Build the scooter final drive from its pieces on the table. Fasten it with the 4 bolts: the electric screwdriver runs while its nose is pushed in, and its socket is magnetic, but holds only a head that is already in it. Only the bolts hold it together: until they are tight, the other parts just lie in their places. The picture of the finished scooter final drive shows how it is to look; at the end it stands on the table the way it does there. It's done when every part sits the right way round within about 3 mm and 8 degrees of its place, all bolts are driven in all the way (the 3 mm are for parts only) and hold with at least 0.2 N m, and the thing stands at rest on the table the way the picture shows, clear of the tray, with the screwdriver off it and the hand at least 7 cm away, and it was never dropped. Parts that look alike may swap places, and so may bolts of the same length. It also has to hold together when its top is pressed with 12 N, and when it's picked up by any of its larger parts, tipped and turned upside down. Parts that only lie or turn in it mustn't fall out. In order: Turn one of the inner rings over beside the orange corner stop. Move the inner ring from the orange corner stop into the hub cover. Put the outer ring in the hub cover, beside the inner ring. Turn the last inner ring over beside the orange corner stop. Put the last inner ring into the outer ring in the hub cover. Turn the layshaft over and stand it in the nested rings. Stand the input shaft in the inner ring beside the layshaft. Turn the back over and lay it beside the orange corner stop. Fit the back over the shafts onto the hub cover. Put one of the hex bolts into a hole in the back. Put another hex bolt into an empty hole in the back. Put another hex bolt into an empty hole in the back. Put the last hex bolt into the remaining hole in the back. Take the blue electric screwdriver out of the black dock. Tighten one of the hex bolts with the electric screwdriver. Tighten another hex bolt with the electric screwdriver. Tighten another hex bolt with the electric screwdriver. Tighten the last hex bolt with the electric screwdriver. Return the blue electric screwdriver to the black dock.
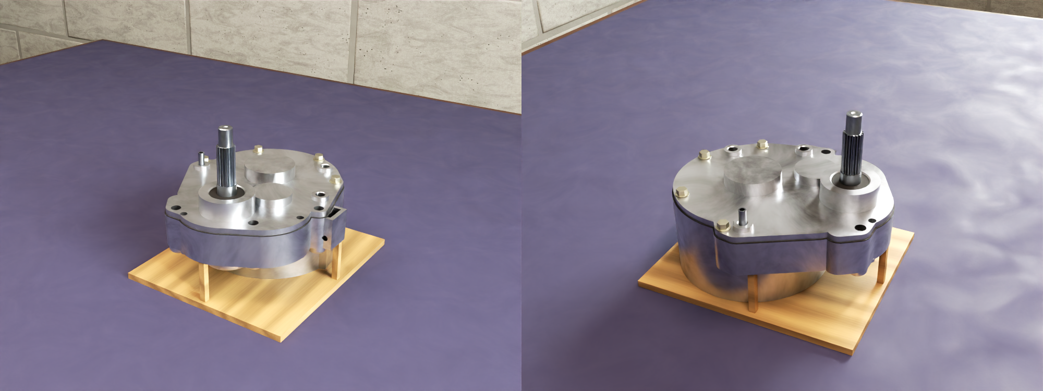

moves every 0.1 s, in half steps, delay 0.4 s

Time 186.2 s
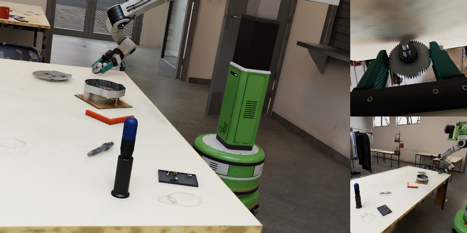C516 R419631891441553438573500431067e440555858

hold
R502496501
R505494505
R509488510e496492507
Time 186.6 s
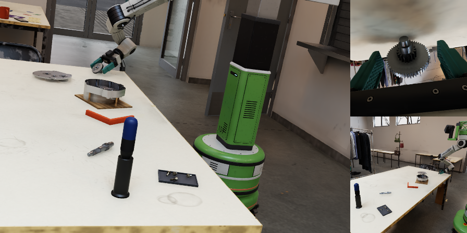C516 R419631891441553438573501431090e440555858

R515482516501500498500e489480520
R521478521505500496500e485474521
R524476526509500493500
R524476526513500488500e488482495
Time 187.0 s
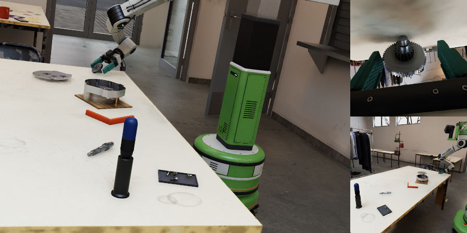C516 R419631892441553439573501431090e440554858

R526478526518500482500
R523480523523500477500
R518484518526500474500
R512484513528500473500
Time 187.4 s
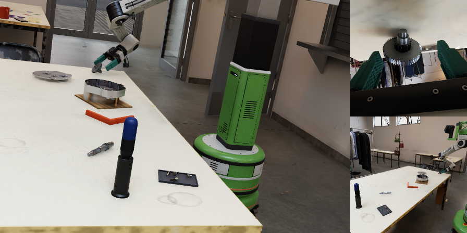C516 R424626897443558441572501431090e437550861

R512482511528500473500e494488443
R509480510528500475500
R504476507528500475500
R501474502528498473500
